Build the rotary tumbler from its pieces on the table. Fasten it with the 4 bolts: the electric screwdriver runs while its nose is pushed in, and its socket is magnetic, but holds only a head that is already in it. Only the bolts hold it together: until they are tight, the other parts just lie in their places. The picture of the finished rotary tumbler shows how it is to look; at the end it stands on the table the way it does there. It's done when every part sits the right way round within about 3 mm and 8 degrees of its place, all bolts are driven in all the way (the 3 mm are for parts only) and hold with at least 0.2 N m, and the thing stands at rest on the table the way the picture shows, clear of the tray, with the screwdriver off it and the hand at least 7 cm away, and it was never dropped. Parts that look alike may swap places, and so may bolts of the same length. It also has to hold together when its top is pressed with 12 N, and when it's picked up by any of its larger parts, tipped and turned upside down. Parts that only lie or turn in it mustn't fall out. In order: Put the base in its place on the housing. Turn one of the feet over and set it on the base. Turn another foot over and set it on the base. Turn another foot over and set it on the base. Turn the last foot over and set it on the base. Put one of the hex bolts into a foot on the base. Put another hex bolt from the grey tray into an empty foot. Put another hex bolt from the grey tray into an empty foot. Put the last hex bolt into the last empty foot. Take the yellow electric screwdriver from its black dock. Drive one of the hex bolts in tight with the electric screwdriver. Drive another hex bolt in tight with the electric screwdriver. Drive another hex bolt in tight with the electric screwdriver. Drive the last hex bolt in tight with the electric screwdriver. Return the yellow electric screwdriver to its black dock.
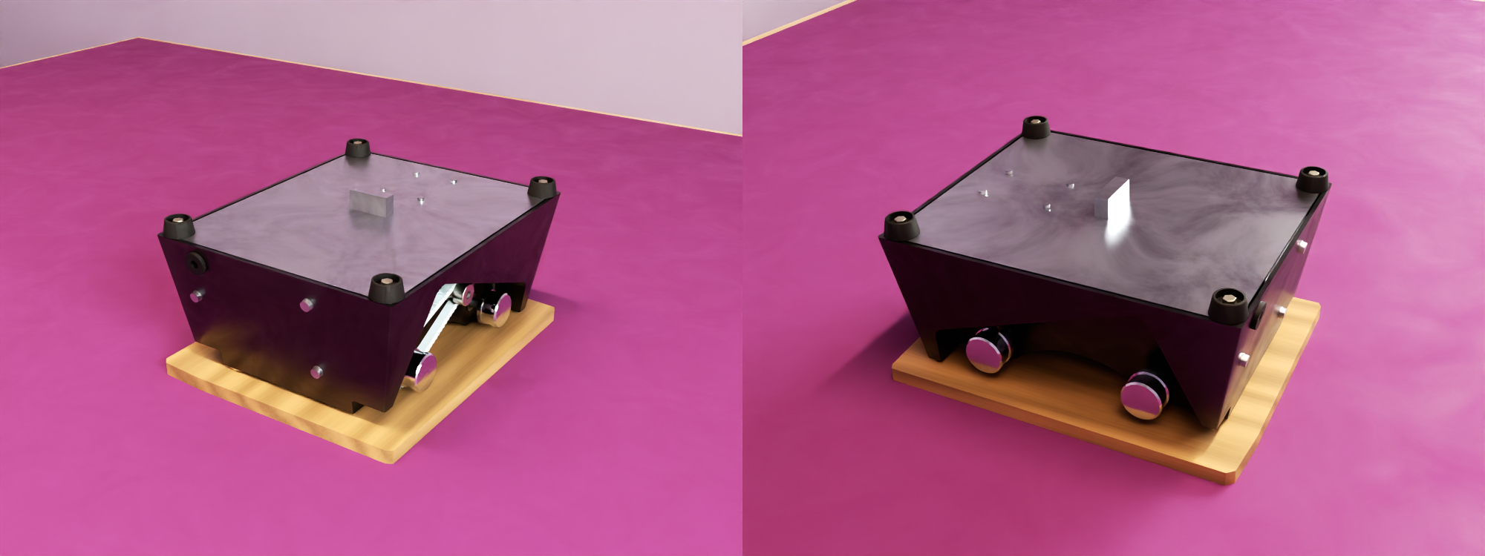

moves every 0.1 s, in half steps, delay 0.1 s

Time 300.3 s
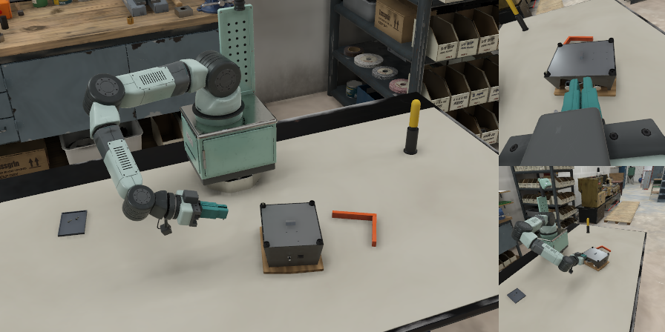C533 R479755594593527523524501403006e395699641

R595522465503504483500
R584532468502502489500
R562538476
R539538485499502497500
R518528492
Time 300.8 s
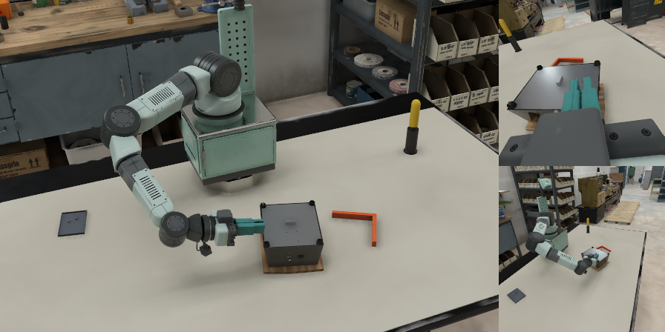C533 R500762586596516522523500403006e406713631

R506516497
hold
hold
hold
hold
hold
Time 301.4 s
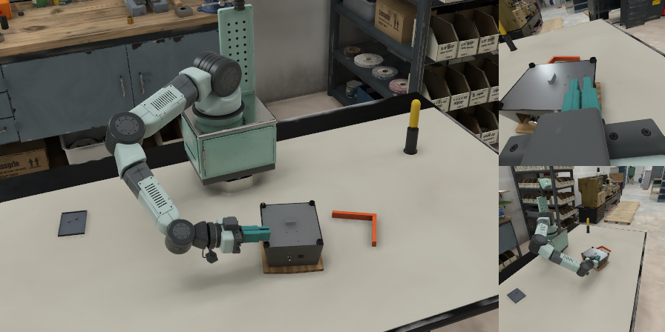C533 R502765585596516522522500402006e406714631

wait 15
R500504500
R497508501
R496512500
R496512500
R500510500
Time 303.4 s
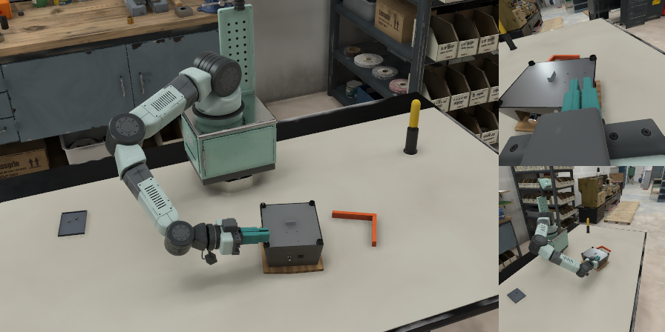C533 R501767585596516522522500402006e406716631

R500506500
R500504500
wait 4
R498502499
hold
R501504498
hold
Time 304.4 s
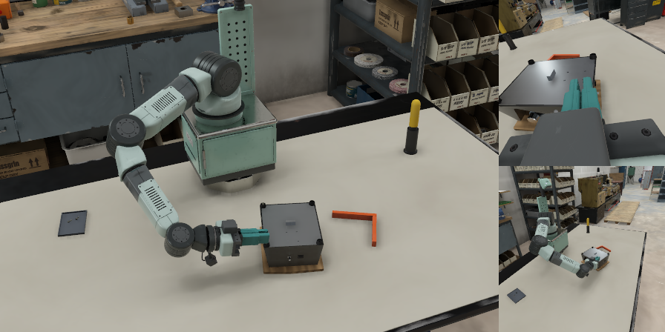C533 R501768585596515522522500402006e407716631

R503502499
R502502501
R501502503
hold
R499502502
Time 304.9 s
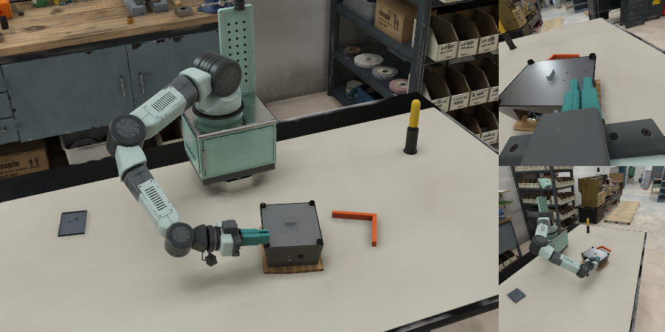C533 R501768585596516522522500402006e407716631

hold
R498502499
R499502497
R501502498
R501502498
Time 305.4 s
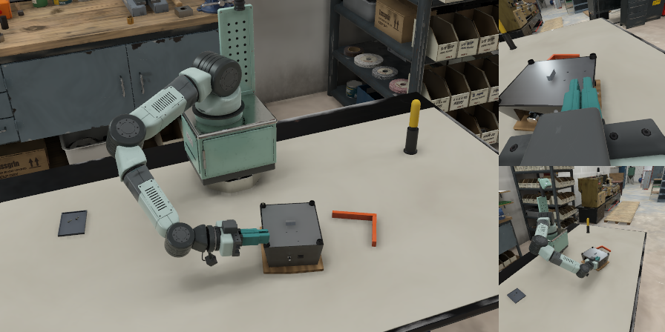C533 R501768585596515522522500402006e407716631

R503502499
hold
R502502501
hold
R499502502
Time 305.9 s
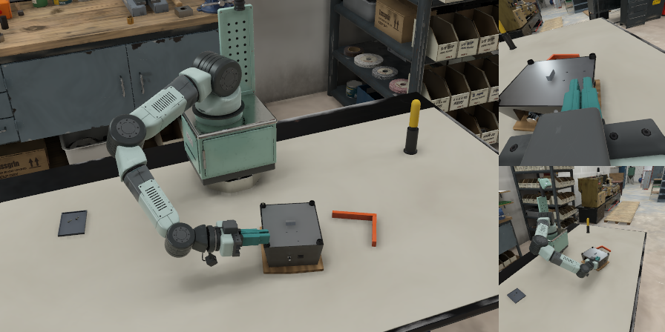C533 R501768585596516522522500402006e407716631

hold
R498502499
R499502497
R501502498
hold
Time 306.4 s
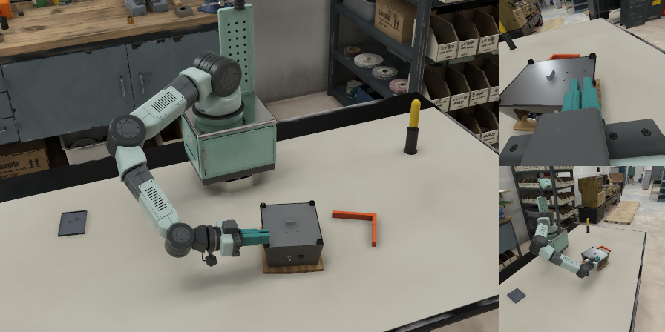C533 R501768585596515522522500402006e407716631

hold
hold
hold
hold
hold
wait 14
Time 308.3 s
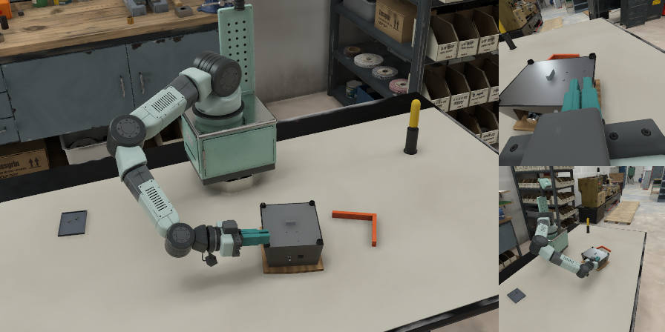C533 R501768585596516522522500402006e407716631

hold
hold
hold
hold
hold
hold
hold
hold
hold
hold
hold
hold
hold
hold
hold
hold
hold
hold
hold
hold
hold
hold
hold
hold
hold
hold
R500502500
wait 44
R500500500
hold
hold
R498500499
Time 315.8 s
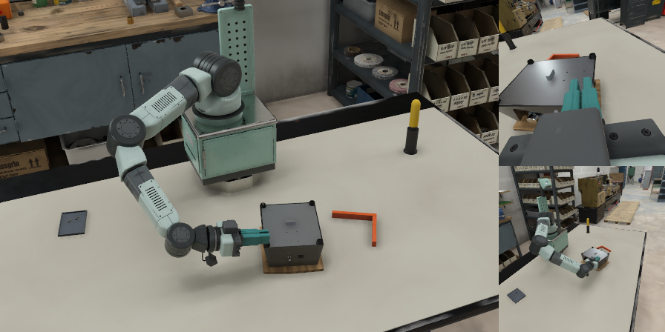C533 R501768585596516522522500402006e407716631

hold
hold
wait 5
R501500498
hold
R501502498
